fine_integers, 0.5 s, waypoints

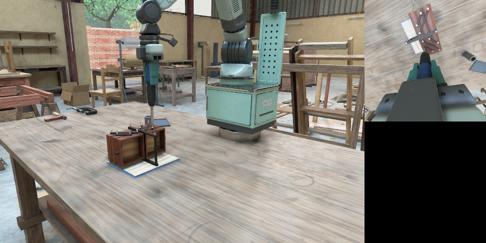R 447 -80 287, 0 1 -100, -15 -99 -1, 31. Camera 1030 668 389, -68 -69 -26, -71 70 -1
44692,-7967,28690,-31270,2400,-44,3107

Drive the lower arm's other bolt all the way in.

44927,-8142,28599,-31307,2392,-3,38
